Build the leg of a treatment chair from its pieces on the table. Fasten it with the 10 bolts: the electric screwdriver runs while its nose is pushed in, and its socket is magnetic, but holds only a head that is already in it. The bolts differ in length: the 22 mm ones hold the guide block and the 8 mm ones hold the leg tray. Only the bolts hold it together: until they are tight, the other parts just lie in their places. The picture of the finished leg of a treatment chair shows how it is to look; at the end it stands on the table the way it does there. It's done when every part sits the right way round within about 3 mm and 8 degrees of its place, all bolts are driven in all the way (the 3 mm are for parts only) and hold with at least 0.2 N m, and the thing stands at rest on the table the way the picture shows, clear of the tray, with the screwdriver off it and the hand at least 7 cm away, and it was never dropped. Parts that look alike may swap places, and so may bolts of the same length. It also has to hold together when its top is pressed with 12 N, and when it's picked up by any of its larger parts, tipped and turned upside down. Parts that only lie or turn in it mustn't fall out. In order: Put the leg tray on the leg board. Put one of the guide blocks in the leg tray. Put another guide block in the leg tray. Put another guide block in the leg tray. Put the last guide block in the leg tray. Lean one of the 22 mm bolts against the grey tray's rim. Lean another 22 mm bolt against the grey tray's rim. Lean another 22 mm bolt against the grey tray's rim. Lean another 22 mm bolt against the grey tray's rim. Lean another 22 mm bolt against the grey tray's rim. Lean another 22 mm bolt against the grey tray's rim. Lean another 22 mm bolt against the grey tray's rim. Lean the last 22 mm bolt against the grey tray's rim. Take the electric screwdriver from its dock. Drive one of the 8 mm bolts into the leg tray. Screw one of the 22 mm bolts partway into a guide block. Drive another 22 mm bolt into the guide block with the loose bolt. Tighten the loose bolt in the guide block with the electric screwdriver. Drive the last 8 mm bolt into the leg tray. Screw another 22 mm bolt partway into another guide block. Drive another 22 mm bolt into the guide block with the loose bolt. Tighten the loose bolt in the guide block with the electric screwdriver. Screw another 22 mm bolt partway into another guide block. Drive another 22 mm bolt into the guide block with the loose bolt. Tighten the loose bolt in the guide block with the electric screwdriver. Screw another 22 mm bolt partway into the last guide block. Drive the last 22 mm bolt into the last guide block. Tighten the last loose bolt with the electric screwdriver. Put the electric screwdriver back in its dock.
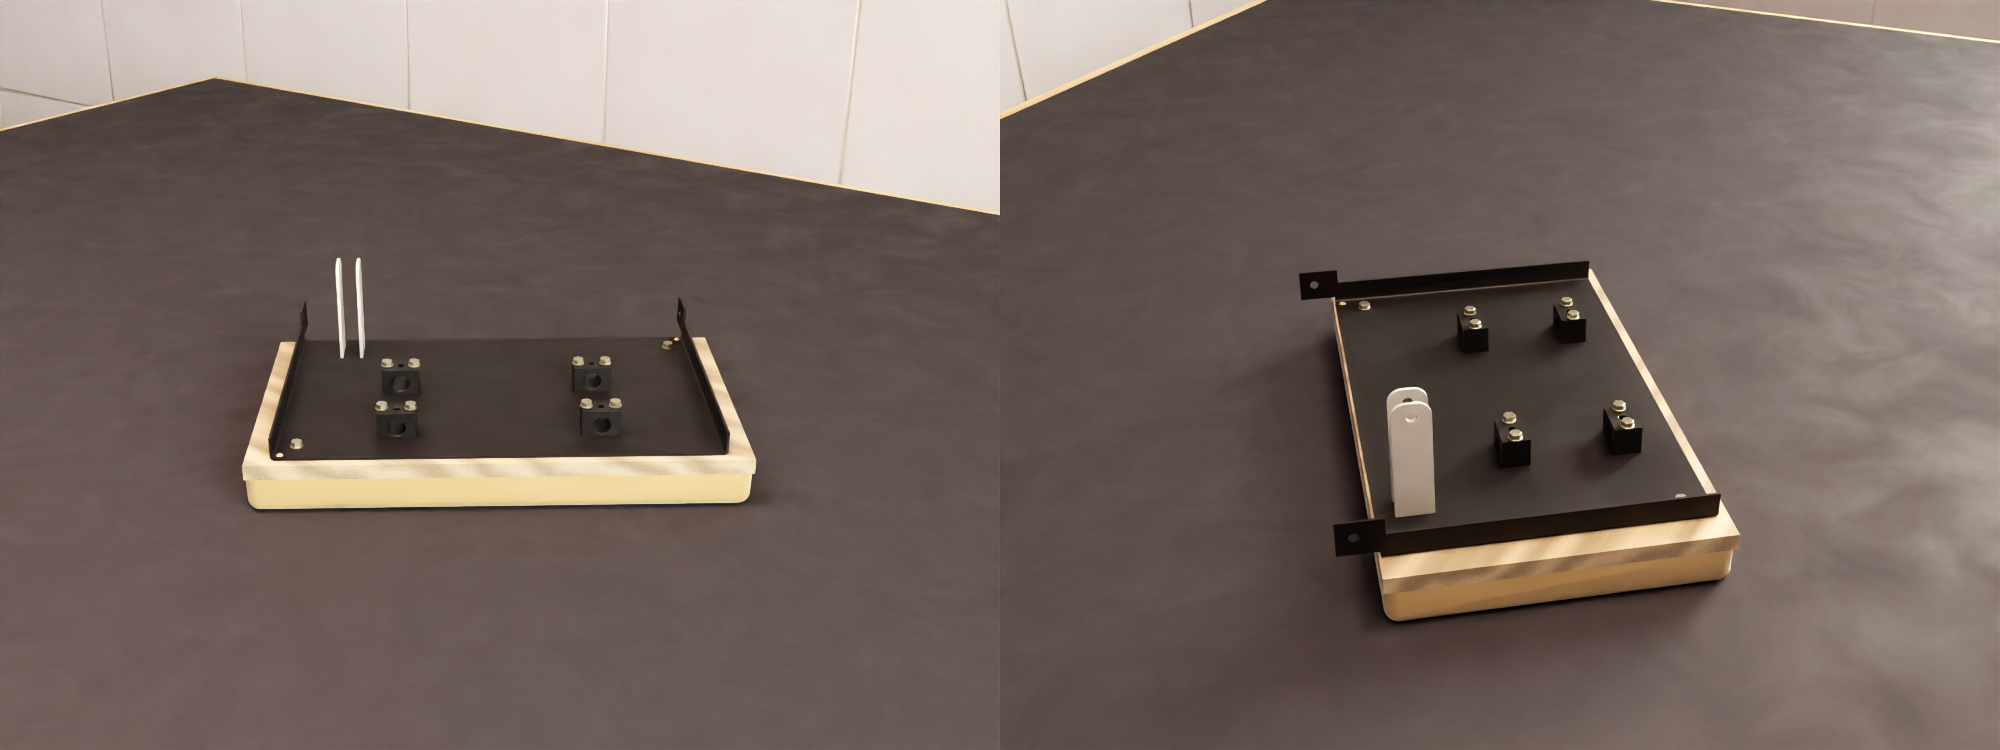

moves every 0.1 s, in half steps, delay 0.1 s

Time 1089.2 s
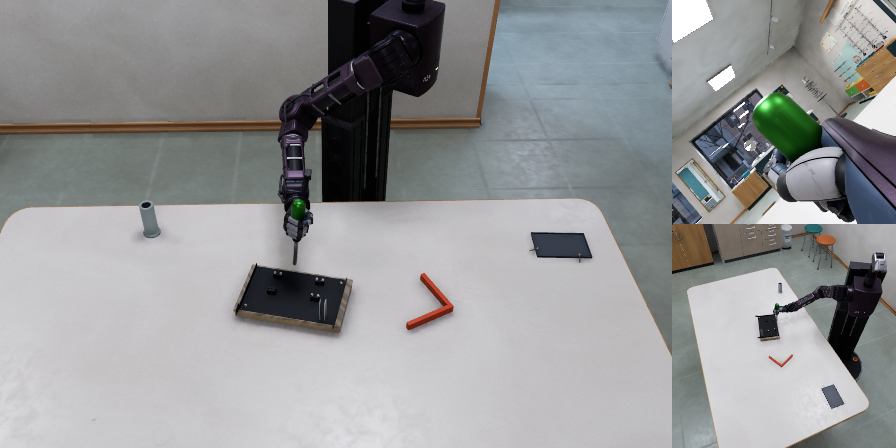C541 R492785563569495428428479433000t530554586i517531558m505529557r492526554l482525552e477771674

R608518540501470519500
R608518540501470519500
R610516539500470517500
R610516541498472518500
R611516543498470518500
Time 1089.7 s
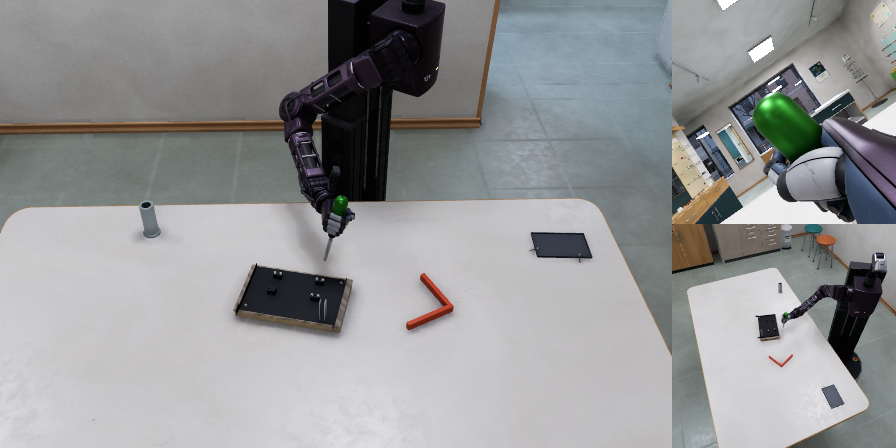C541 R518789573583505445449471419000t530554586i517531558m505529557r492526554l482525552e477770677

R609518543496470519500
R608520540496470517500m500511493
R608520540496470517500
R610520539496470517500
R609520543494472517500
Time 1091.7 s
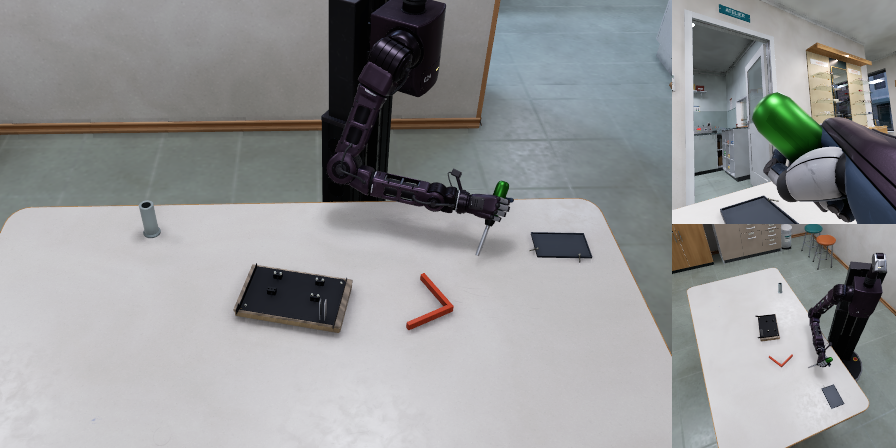C541 R622809613588543522545443431000t530554586i517531558m505530558r492526554l482526552e509791640

R610518541484470508500
R613518542484472508500
R613516542484472508500
R611514543483472507500
R608514541483472505500r499510492
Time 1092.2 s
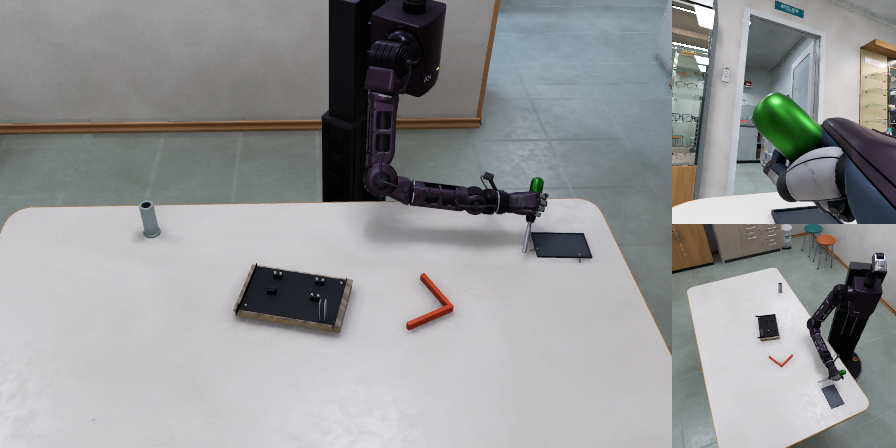C541 R649813623579551536562438451000t530554586i517531558m504530558r492526554l482526552e533791626

R605516538483472505500m500510492
R604518537483474505500
R599518532483476505500
R571522517486482503500r499510492
R540524499
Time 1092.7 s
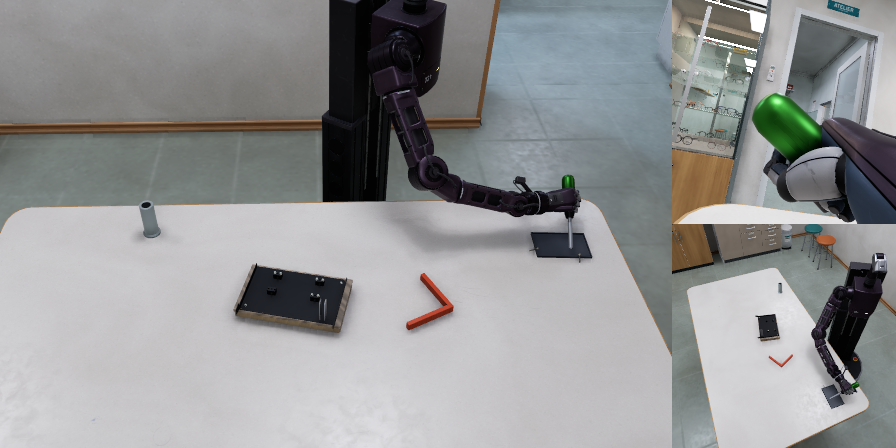C541 R674818631569557545571435474000t530554586i517531558m504529557r492526554l482526552e563782620

R513518490496496501500
hold
hold
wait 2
R499498503496500501500r500510492
hold
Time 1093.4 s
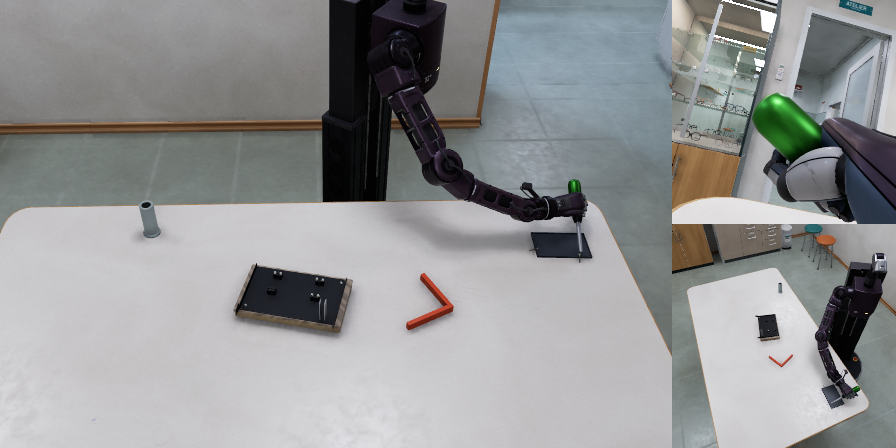C541 R677821630567558546572435478000t530554586i517531558m504529557r492526554l482526552e572778622

hold
hold
hold
Rr499510492
Rl499508488
Ri500509489m500511493
hold
Rr498510492
Rl500508488
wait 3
Rl501508488
R499498503m500510492
R495504504
R491508505
R493508505
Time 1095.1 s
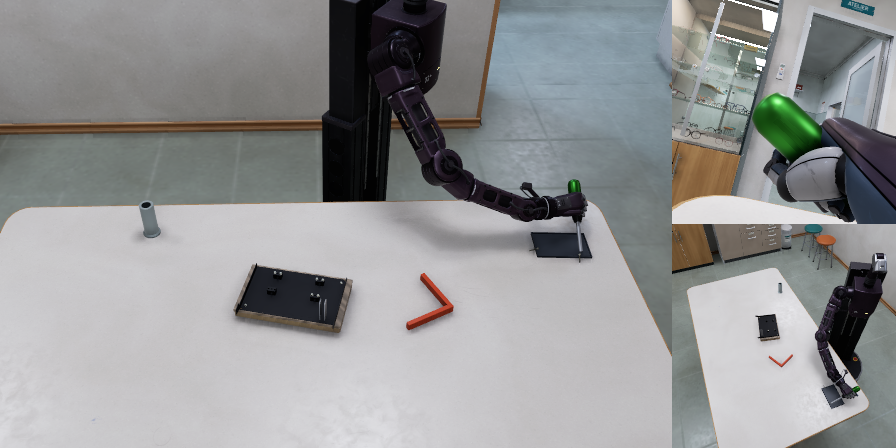C541 R677822630567559545573435478000t529554586i516531558m505530557r492526554l482526552e572778622

Ri501508488
hold
Rr499510493
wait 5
Rr500510492
hold
hold
hold
hold
R498498501
R497498497r498509492
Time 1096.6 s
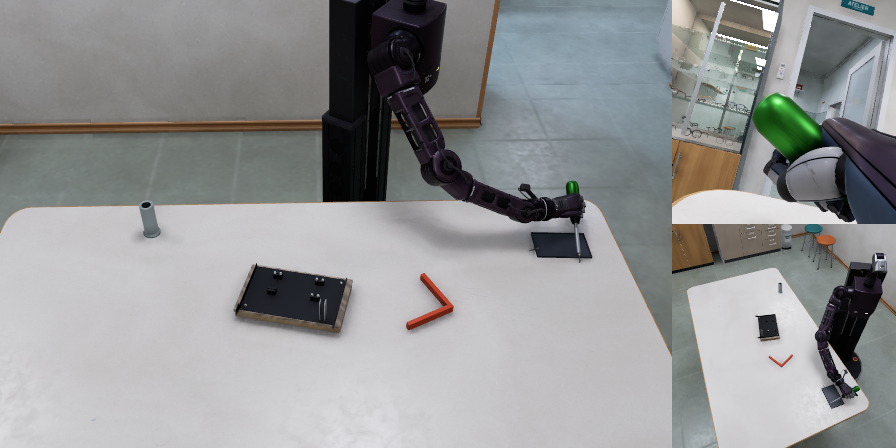C541 R676823630567559545573435478000t529554586i517531558m505530557r493526554l482526552e572779622

R496500495i500508488
R499500496
R499500498
R501500497
hold
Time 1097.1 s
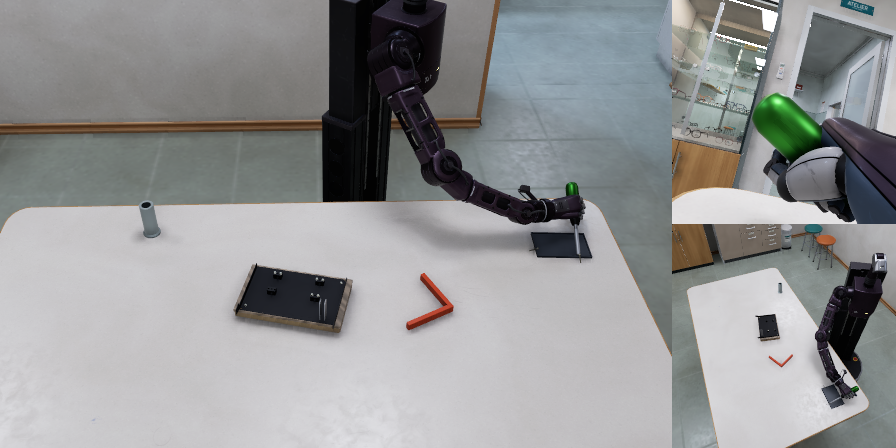C541 R676823629567559545573435478000t529554586i517531558m505530557r492526554l482526552e572779622

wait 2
R498500501
Rm499511493
R498502501
hold
R499502503
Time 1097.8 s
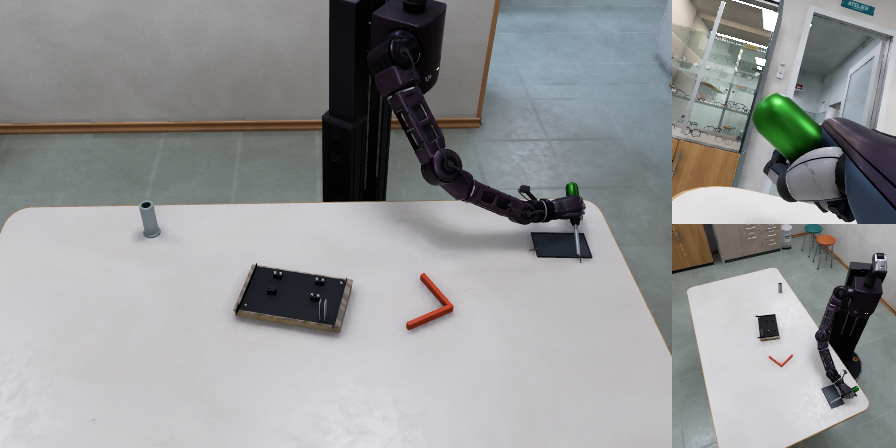C541 R676824629567560545573435479000t529554586i517531558m504530558r492526554l482526552e572779622

Rr500510493
hold
Rl500508489
R500500500
Rm500510492
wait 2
Rr499509492
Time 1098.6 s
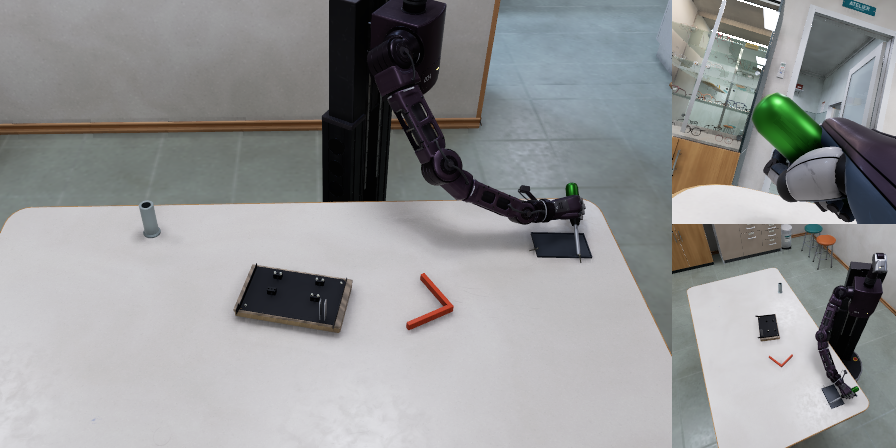C541 R676824629567560544573435479000t529554586i517531558m504530558r493527554l482526552e572779623

hold
Rr498509492
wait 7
R498498501l500507488
R498494501
R498494505r500510492
R498492507
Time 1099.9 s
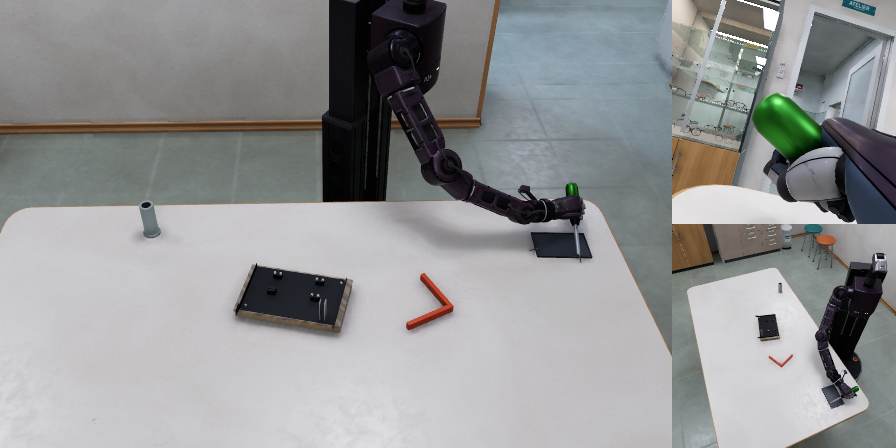C541 R676824629567560544573435479000t529554586i517531558m504530557r492526554l481526552e572779622

R500494511
R500494511
Rl500508488
R500496504500500500500
Ri501508489m500510493
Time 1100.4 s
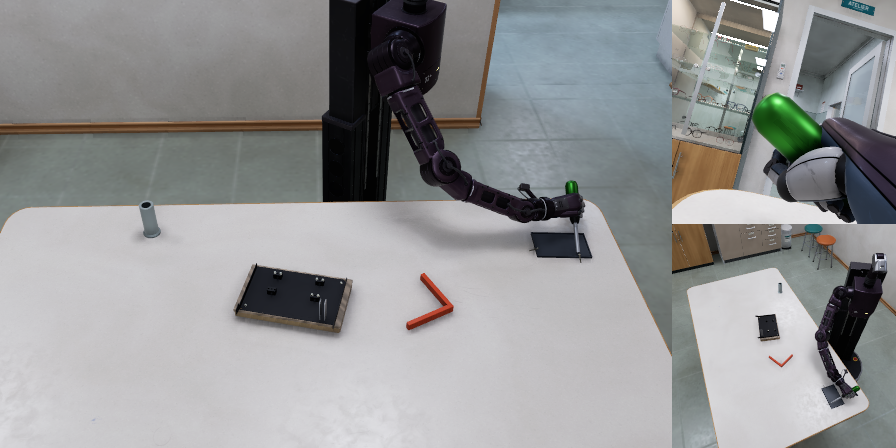C541 R676823631567559545573435478000t529554586i517531558m504530557r493526554l481526552e571779622

hold
hold
Rr498510492
hold
hold
Rm500510492
hold
hold
hold
Rl501508488
hold
Rr499510492
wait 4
R499494498
R500492494
R501492491
R501496491l500508488
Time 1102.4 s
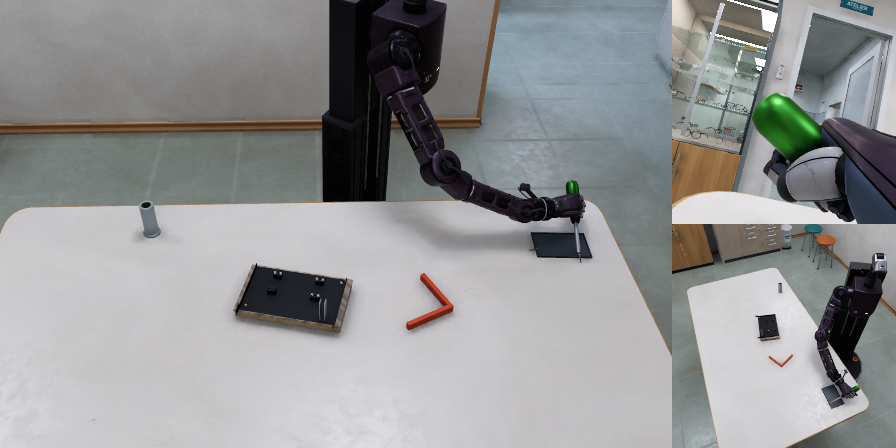C541 R676822630567559545573435478000t529554586i517531558m505530557r492526554l482526552e571779622

R500498494
Rr500510492
R499500498
hold
R500500500i500508488
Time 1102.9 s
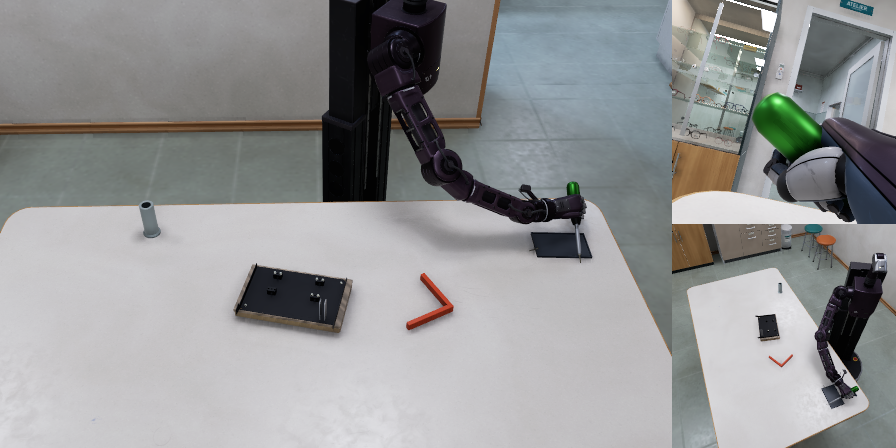C541 R676822629567559545572435478000t529554586i517531558m505530557r493526554l482526552e572778621

hold
R499500503
R499502503r498510492
hold
hold
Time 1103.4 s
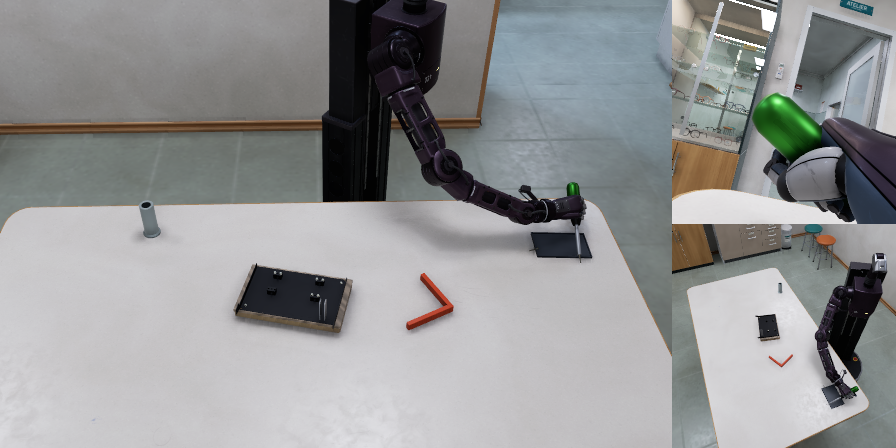C541 R676823628567559545573435478000t529554586i517531558m505530557r493526554l482526552e572778622

R501500502
hold
hold
R498500501
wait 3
Re498506507
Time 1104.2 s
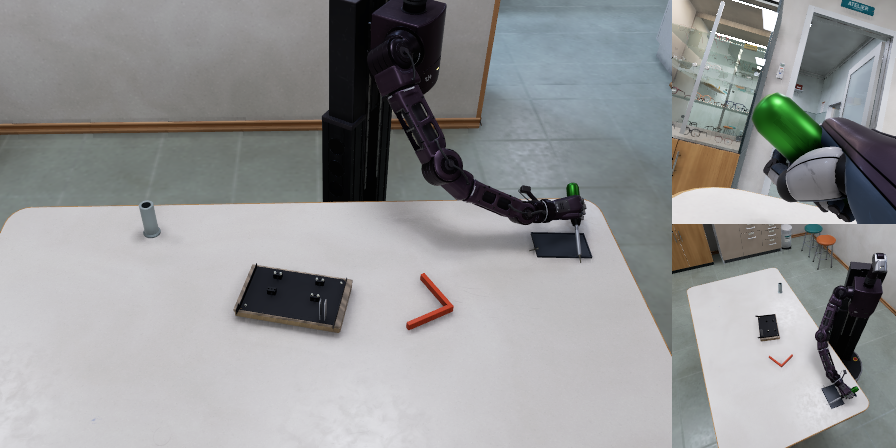C541 R676823628567560545573435479000t529554586i517531558m505530557r492526554l482526552e572778622

hold
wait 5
Rm499511493
Rr499510492
R499496503
R500490504
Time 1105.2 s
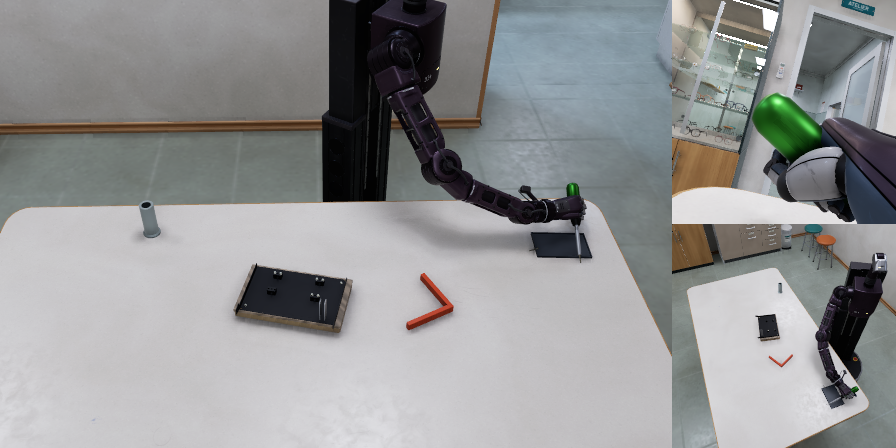C541 R676823628567560545573435479000t529554586i517531558m504530558r492526554l482526552e572779623

R500484506
R500478511
R500480511l499507488
R498486507
R499494503m500510492
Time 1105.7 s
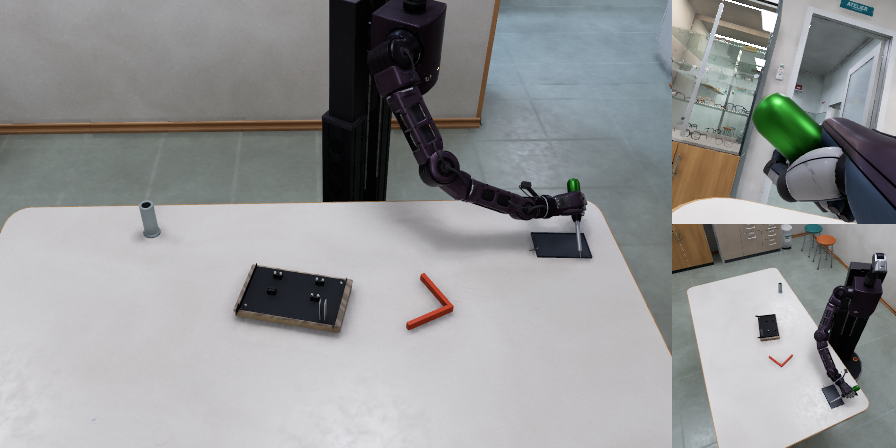C541 R676820630567559545573435478000t529554586i517531558m504530558r492526554l481525552e570779621

hold
hold
hold
Rl501508488
hold
Rr500510492
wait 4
Ri501508489m500510493r499510492
hold
hold
Rr498510492
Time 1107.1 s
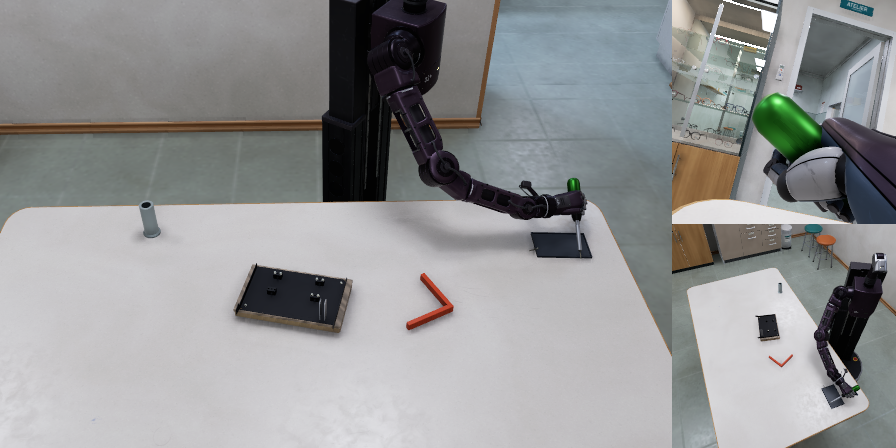C541 R676820630567559545573435478000t529554586i517531558m505530558r493526554l482526552e570779621

hold
hold
Rm500510492
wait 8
Rl501508487
hold
hold
hold
hold
Rl500508488
hold
Ri500508488r499510492
hold
hold
hold
hold
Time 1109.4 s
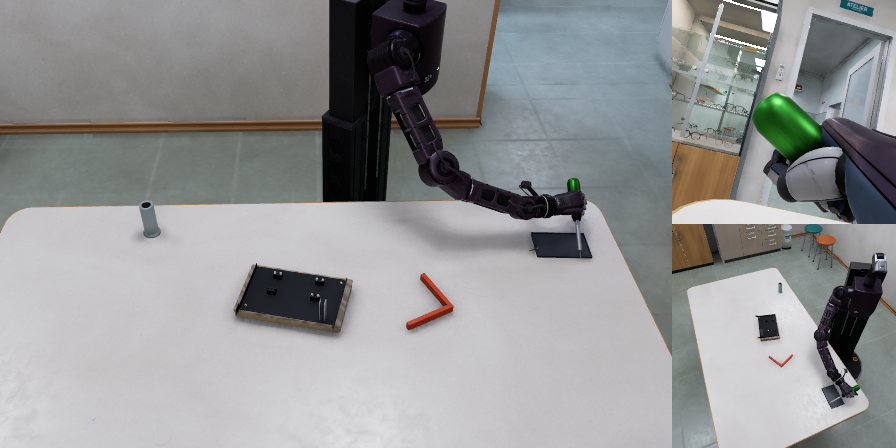C541 R676820630567559545573435478000t529554586i517531558m505530557r492526554l482525552e570779621

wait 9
Rm499511493
hold
hold
Rr500510493
hold
hold
Rl500508489
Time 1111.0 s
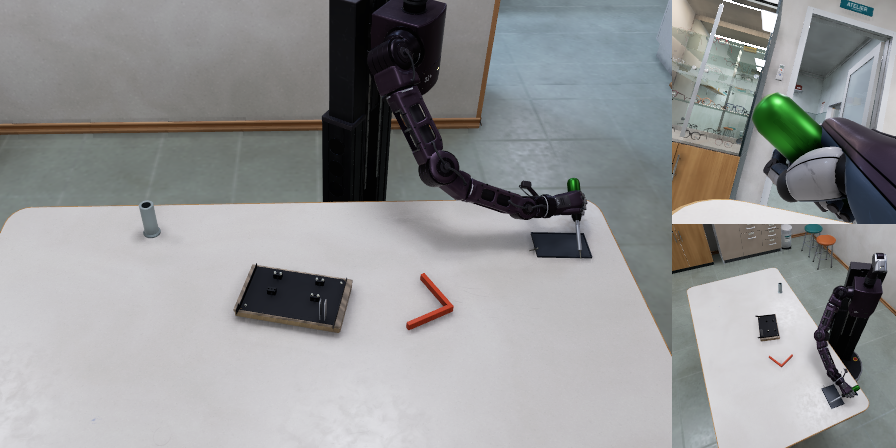C541 R676820630567559545573435478000t529554586i517531558m504530558r493527554l482526552e570779621

hold
Rm500510492r499510492
hold
Rr498509492
hold
hold
hold
hold
hold
hold
Rl500508488
Rm500510493
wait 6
Rm500510492r500510492
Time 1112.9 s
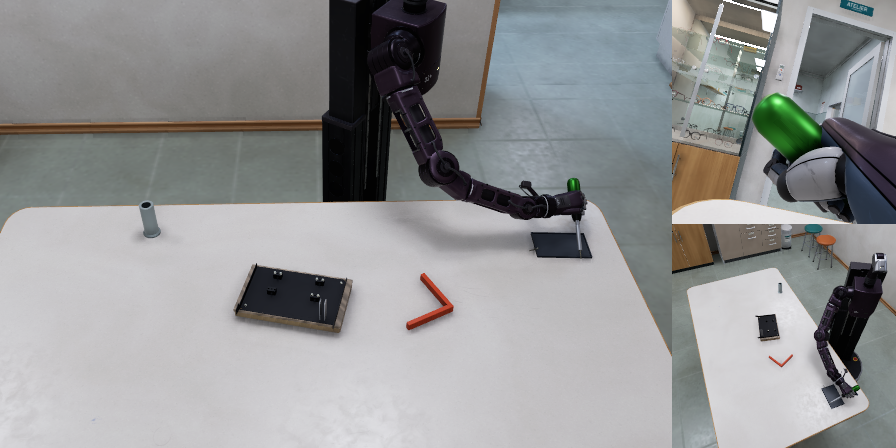C541 R676820630567559545573435478000t529554586i517531558m505530558r492526554l482526552e570779621

Ri501508489
R491492499500502500500
R471482492502506499500
R446470482507512497500
R419462474510518494500
R403460467512522493500
R396462465512524493500r498509492
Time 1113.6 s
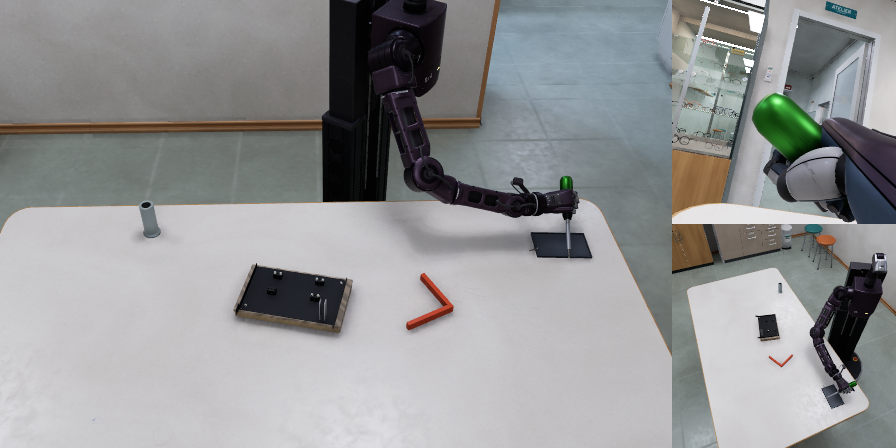C541 R667815626571556543569435470000t529554586i517531558m505530557r493527554l482526552e557783618

R396464465513526490500
R394468466513526490500
R394470464513526490500
R396470463513524489500
R397470463513524489500
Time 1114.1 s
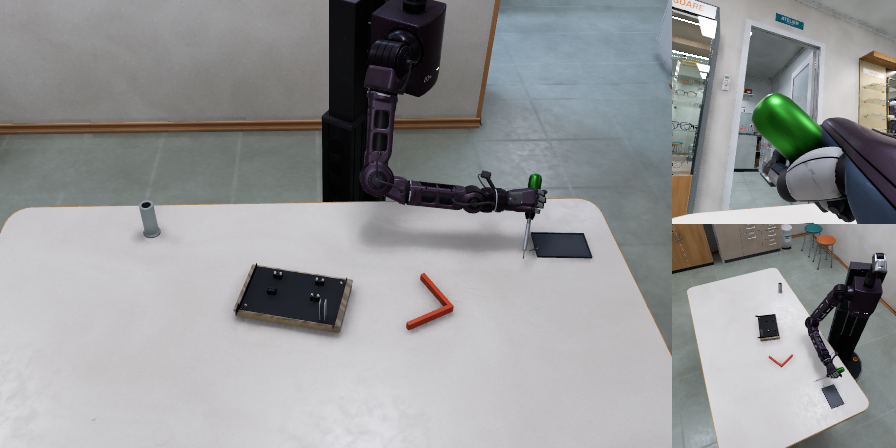C541 R641807617583547532556435449000t529554586i517531558m505530557r492526554l482526552e527789625

R397472463512526487500
R396472463512526487500
R396476465512526487500i500508488
R396476465512526487500
R396480465509526486500
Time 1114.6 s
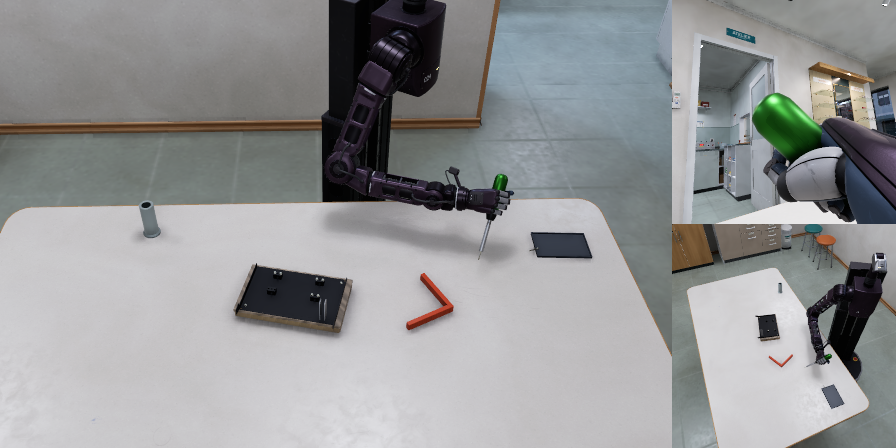C541 R619800609591536520539436434000t529554586i517531558m505530557r492526554l482526552e505789638

R396480465509528486500
R398480465509528484500
R400480464509526484500
R397480463509526484500
R396480463507526484500r500510492
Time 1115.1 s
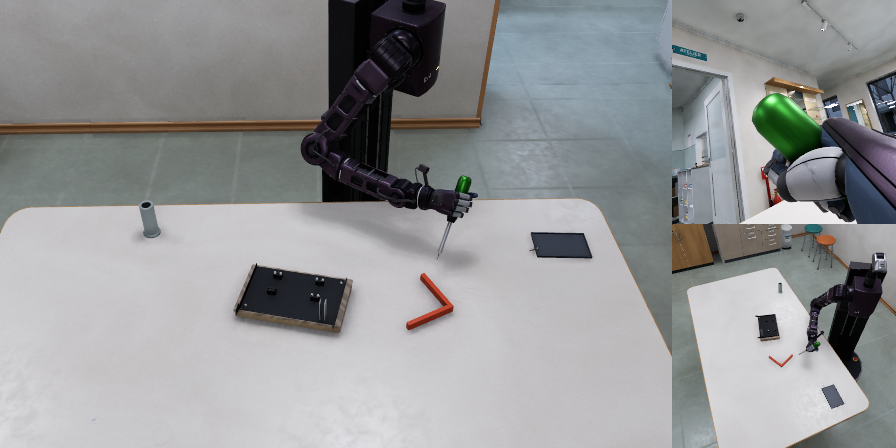C541 R591794599597523500514439422000t529554586i517531557m505530557r492526554l482526552e491784654

R398480465507528484500
R400480464506528483500
R397480461506528483500
R394482460504528483500
R394484460504528483500
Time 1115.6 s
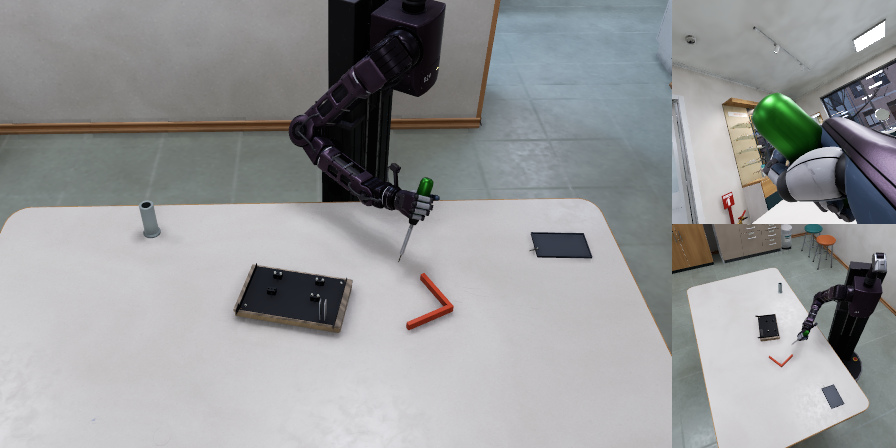C541 R566788589597510479489443419000t529554586i517531557m505530557r493526554l482526552e483778665

R395484462504528483500
R394482460502528482500i501508489
R393482462502528482500r498510493
R393484462502528482500
R394484464502528482500
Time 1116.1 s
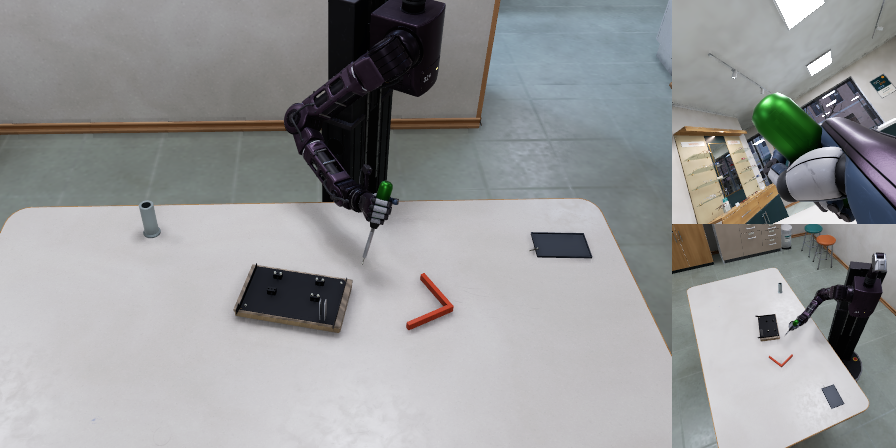C541 R540783579591497459464448423000t529554586i517531558m505530557r493526554l482526552e480775672

R394482464500528483500
R394482464498528484500
R395486462497528482500
R396490459497528482500
R397490461497528482500
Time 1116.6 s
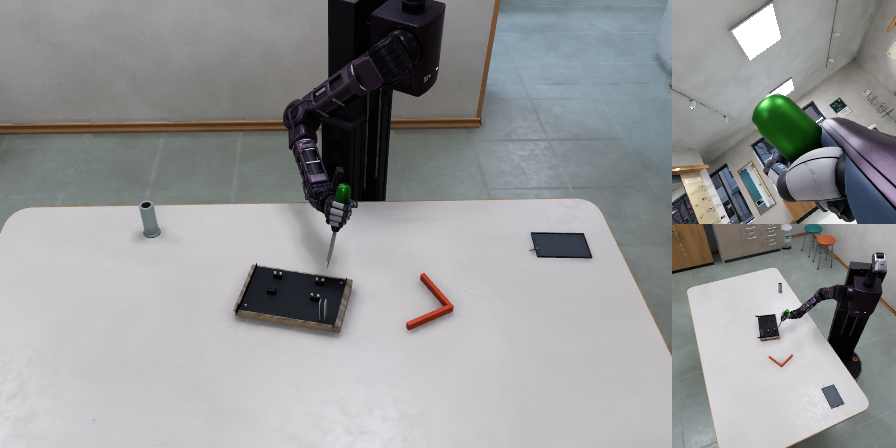C541 R514778569579485441441454433000t529554586i517531558m505530557r492527554l482526552e480774673

R397488463495530483500r499509492
R397490463495530483500
R397494463495528483500
R400498464496528484500
R416506471497524486500
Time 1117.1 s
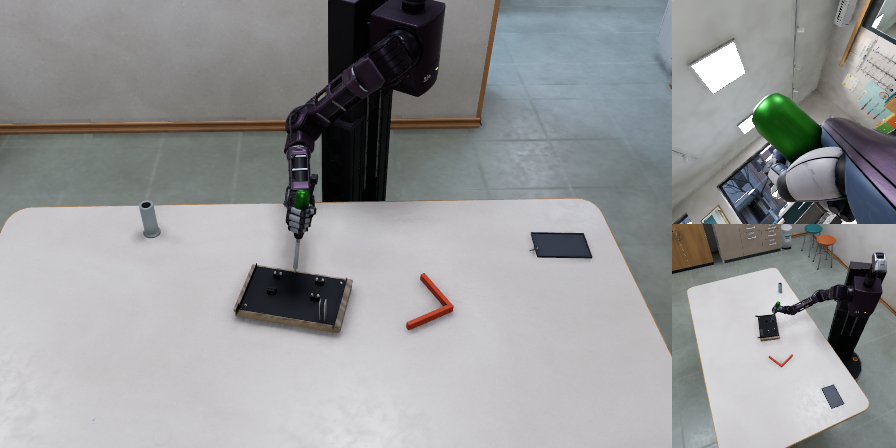C541 R489774559561471426422461450000t529554586i517531558m505530557r492526554l482526552e481776667

R443520481496518491500
R470526490
R490518497
R498508501502502499500
R501502502502502499500
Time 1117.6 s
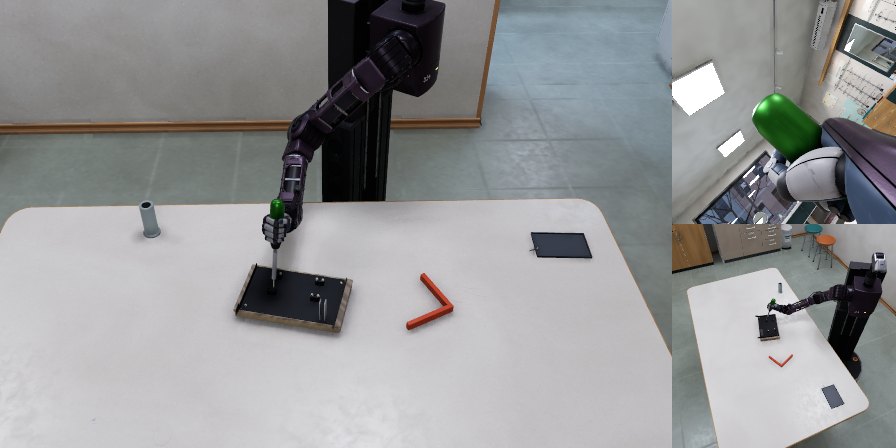C541 R475777554551466421415466461000t529554586i517531558m505530557r492526554l482526552e483778661

R503500501m499511493
hold
hold
R503498501503500501500
hold
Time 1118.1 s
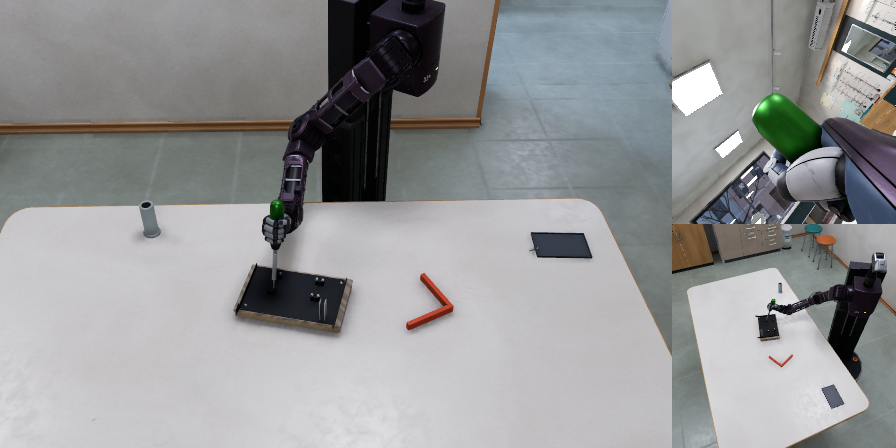C541 R475778554550466420414466461000t529554586i517531558m504530558r492526554l482526552e483778661

Rm500510493
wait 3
Rr500510492
Rl500508488
R506502500
R506506498i500508489
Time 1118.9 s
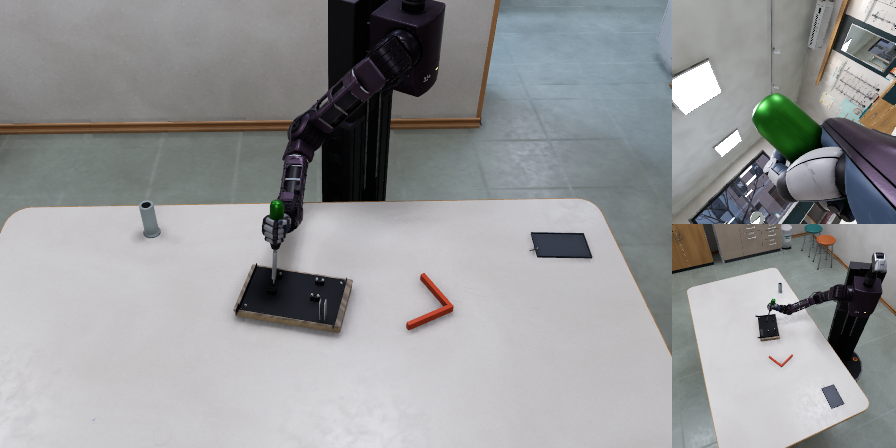C541 R475778554550466420414467461000t529554586i517531558m504530558r493527554l482526552e483778661

R506506498
R504506499m500510492
Rr499509492
hold
R503498501r498509492
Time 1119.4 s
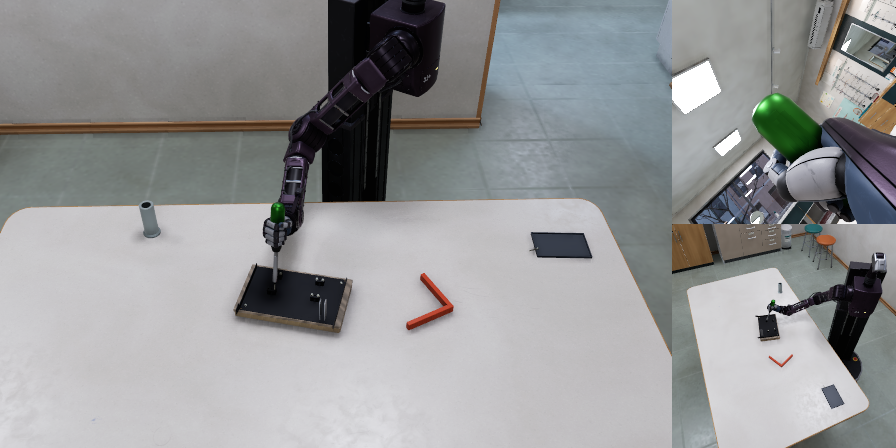C541 R476780554550466420414467461000t529554586i517531558m505530557r493527554l482526551e484779660

R503500503
hold
R503500503
R503498503
R504500505r499510493
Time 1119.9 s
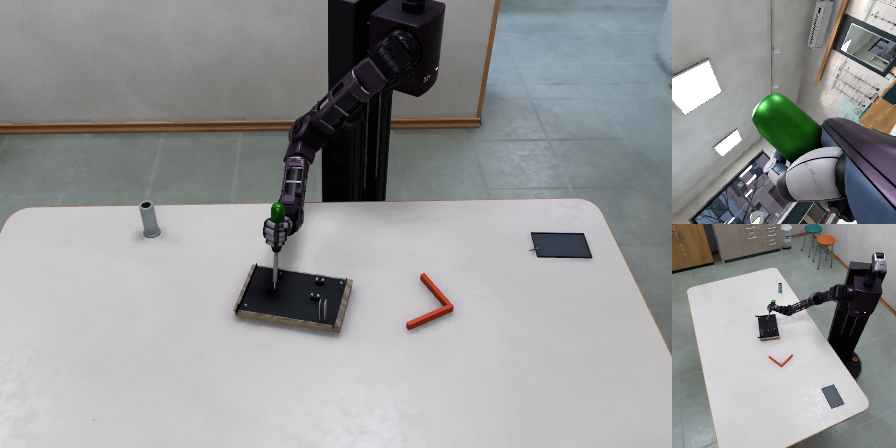C541 R476780554550466420414467461000t529554586i517531557m505530557r492526554l482526551e484779660

hold
hold
hold
hold
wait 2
Re506508500
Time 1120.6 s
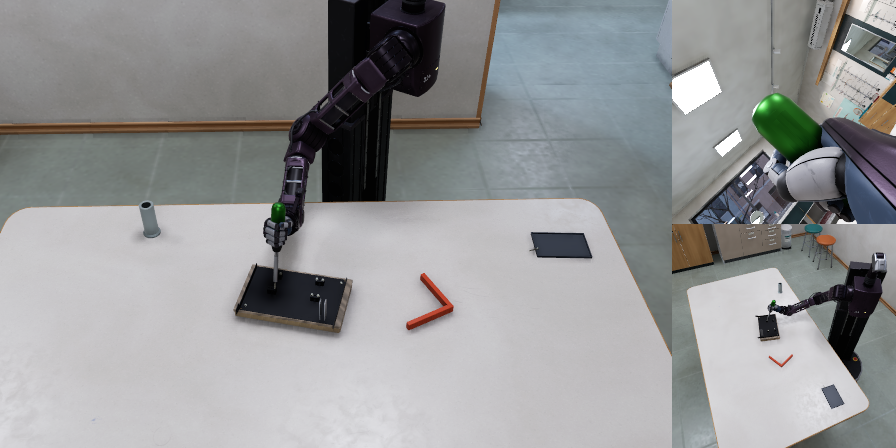C541 R476780554550466420414466461000t529554586i517531558m505530557r492527554l482526551e484779661

hold
hold
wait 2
Rm499510493r499509492l501508488
hold
hold
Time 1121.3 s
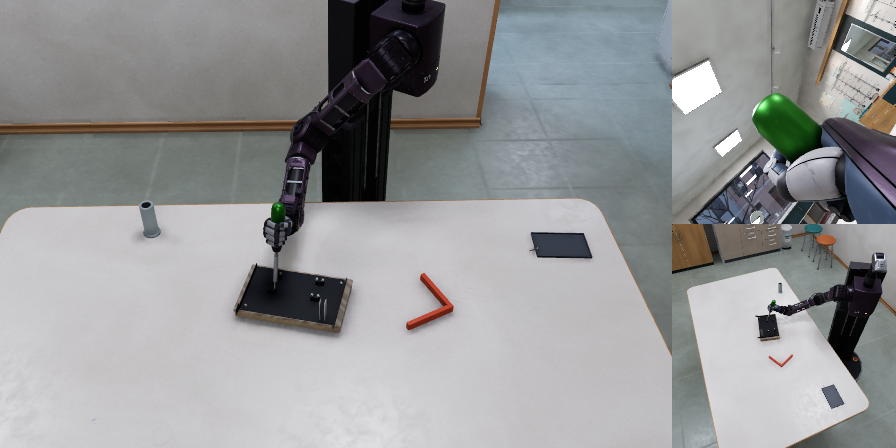C541 R476780554550466420414466461000t529554586i517531558m504530557r492526554l482526551e485780661

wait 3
R502496495504500500500
R501496487510500498500
R498496477516500496500i501508489l500508488
R495498470520500496500m500510493
R495500465524500495500
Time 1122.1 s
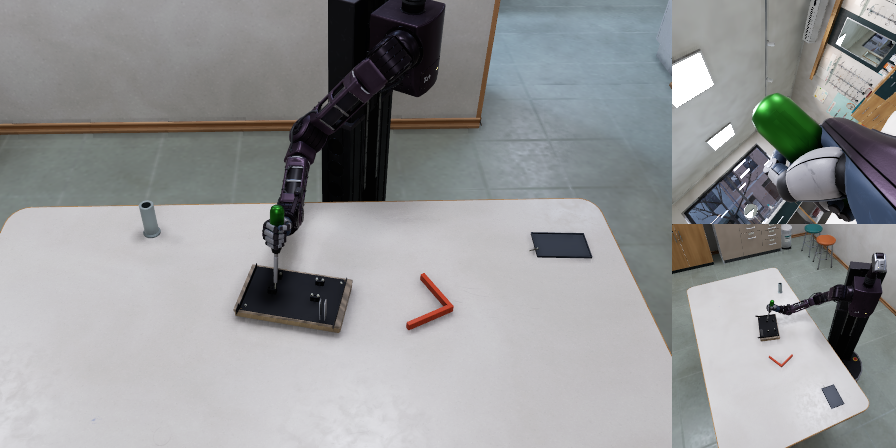C541 R475780551549471418414471459000t529554586i517531558m504530557r492526554l482526551e484779660

R494502464526500496500
R494504464526500496500
R495506465525502497500
R496508474518502497500
R500504483512500498500
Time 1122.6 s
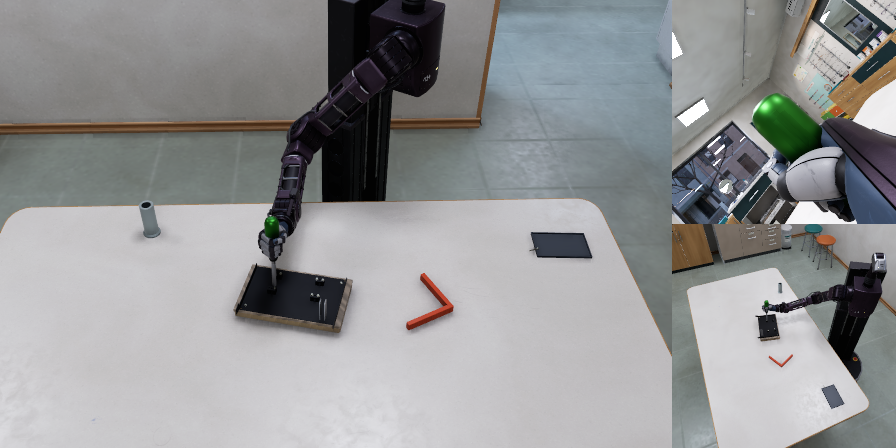C541 R473783543548486414413484454000t529554586i517531558m504530557r492526554l482526551e483778657

R502504493506500500500
hold
hold
hold
hold
